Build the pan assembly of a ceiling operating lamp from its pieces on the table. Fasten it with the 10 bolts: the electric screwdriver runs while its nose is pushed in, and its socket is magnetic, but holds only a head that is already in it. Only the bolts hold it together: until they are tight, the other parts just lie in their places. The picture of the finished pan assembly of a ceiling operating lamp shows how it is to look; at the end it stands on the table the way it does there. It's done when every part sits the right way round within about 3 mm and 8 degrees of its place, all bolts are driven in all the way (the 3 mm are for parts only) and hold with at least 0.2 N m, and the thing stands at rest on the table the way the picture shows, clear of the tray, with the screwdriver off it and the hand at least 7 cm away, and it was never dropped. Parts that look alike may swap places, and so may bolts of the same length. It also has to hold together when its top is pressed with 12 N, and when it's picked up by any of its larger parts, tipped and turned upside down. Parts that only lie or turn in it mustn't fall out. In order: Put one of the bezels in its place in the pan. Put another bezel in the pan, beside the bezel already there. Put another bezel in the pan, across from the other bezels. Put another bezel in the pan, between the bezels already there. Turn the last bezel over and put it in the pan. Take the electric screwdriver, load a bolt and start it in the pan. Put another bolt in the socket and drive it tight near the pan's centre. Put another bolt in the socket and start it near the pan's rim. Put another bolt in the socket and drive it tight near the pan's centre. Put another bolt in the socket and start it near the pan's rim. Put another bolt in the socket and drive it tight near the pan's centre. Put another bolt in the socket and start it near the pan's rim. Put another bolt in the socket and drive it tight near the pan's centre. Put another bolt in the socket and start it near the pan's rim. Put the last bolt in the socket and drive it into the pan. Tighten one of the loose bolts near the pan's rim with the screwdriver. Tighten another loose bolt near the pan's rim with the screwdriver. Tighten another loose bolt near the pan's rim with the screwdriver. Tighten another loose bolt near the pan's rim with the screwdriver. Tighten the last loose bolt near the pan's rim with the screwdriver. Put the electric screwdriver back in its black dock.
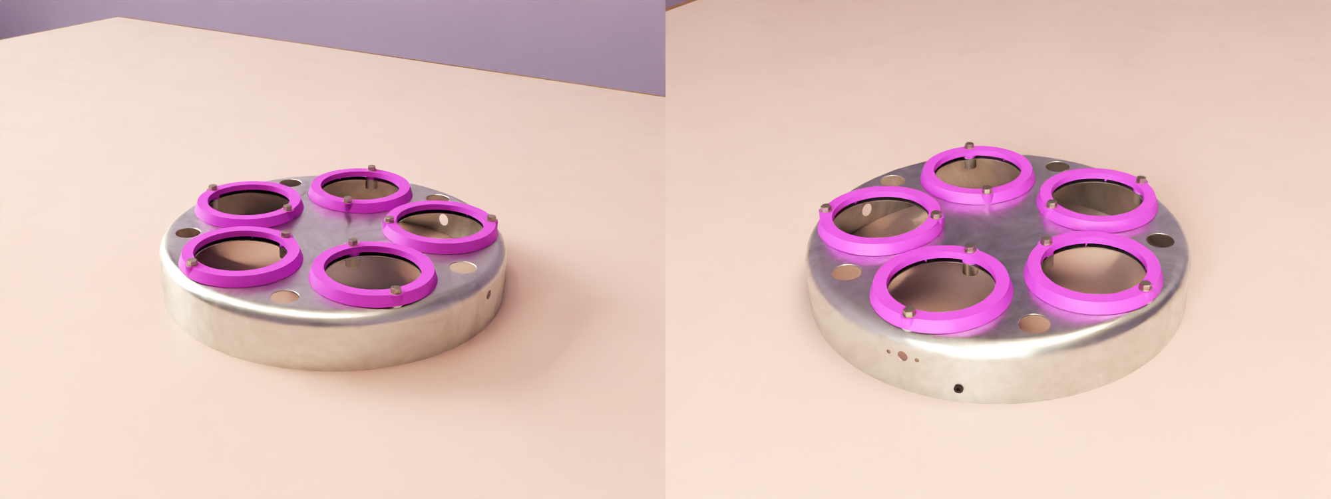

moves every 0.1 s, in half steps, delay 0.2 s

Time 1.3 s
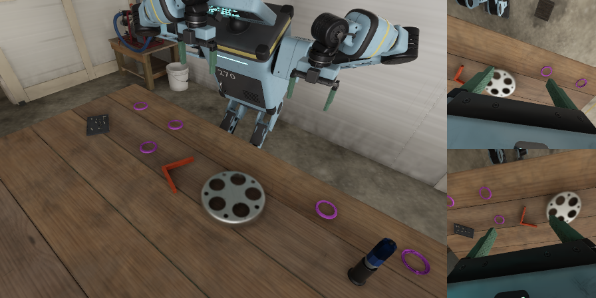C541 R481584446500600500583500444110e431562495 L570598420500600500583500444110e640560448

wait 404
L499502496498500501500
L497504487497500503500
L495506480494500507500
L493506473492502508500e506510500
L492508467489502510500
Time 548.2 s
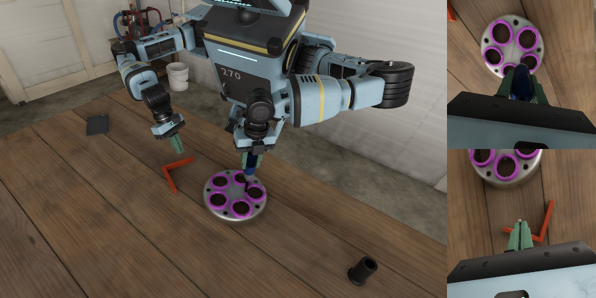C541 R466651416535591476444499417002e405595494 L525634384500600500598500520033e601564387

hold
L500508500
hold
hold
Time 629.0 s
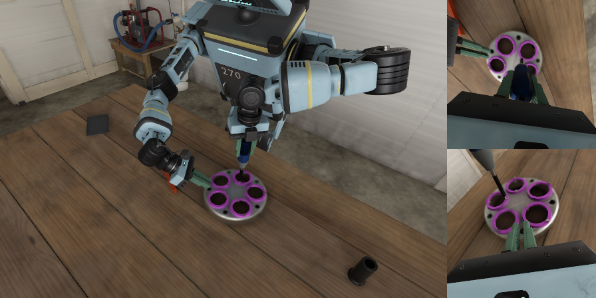C541 R494661387581559494492500400009e444613466 L521630393499600500598500520033e595556388

hold
L500498500
hold
hold
hold
L500498500
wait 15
L498498501
hold
L498500501
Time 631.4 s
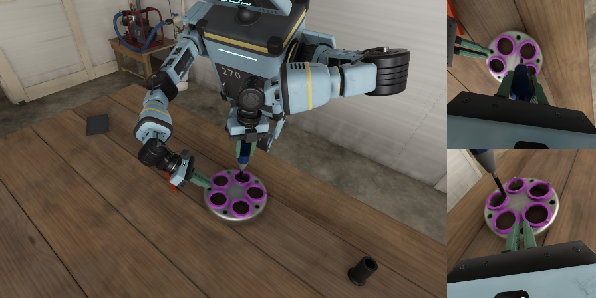C541 R494661387581559494492500400009e444613466 L521631393499600500598500520033e595556388

hold
L498498501
hold
hold
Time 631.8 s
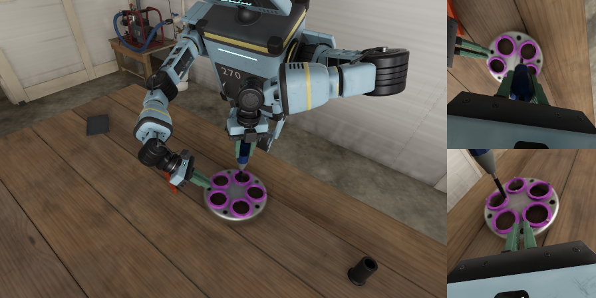C541 R494661387581559494492500400009e444613466 L520632393499600500598500520033e595556388

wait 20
L499500502
L499502502
L500506500
L500506500
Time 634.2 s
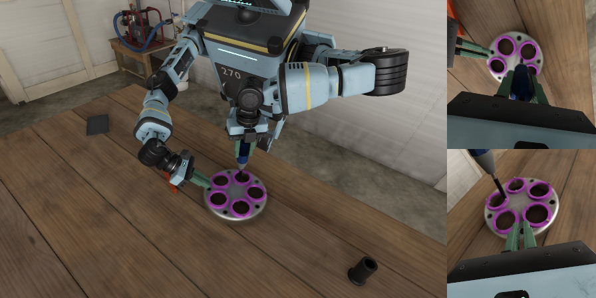C541 R494661387581559494492500400009e444613466 L520632394499600500598501520033e594556388

hold
hold
hold
hold
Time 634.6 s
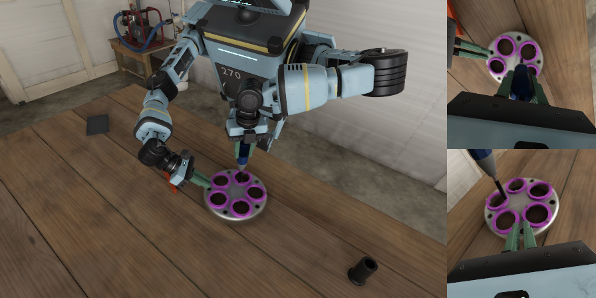C541 R494661387581559494492500400009e444613466 L520632394500600500598500520033e594557388

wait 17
R500504500 L500504500
R500508500 L500506500
R499514502 L500508500
R501518502500502500500 L500508500
R501520502
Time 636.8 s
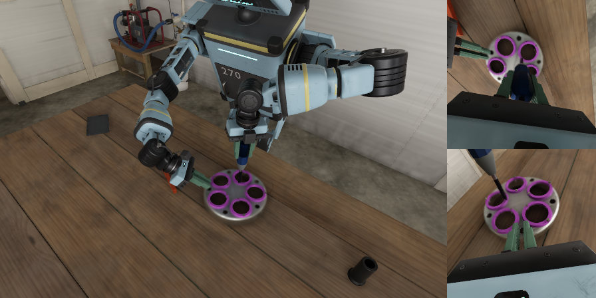C541 R494662387581559494492500400009e444613465 L520633394500600500598500520033e594557388

R500516500 L500506500
R501512498
R501510498
R500510500 L500506500
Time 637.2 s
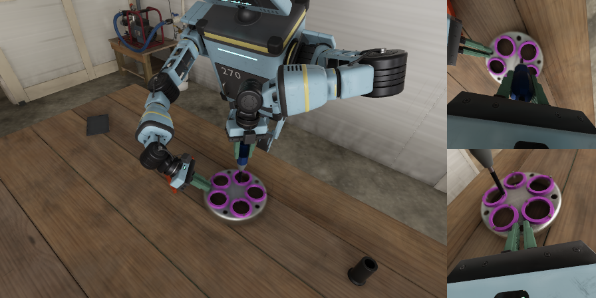C541 R494665387580559493491500400009e445615466 L520633394500600500598500520033e594557387

R499512502
hold
R498514501 L500506500
hold
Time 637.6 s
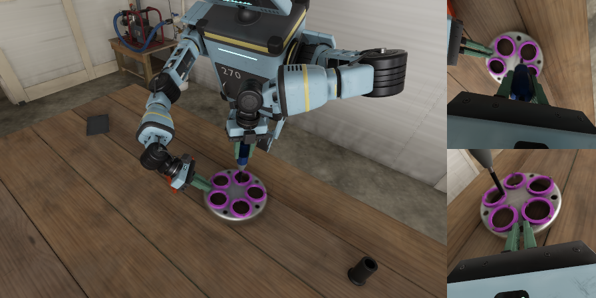C541 R494666387581558493492500400009e446615466 L520633394500600500598500520033e594557387

hold
L500506500
hold
L500508500
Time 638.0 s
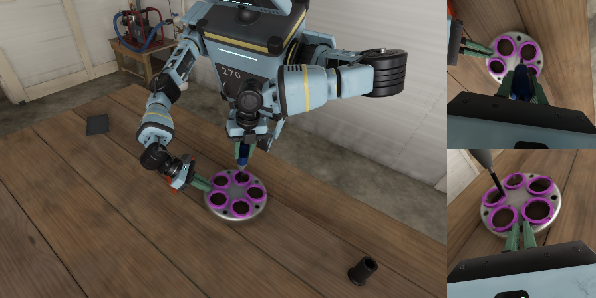C541 R494666387581558493491500400009e446615466 L520633394500600499598501520033e594557387

hold
hold
hold
hold
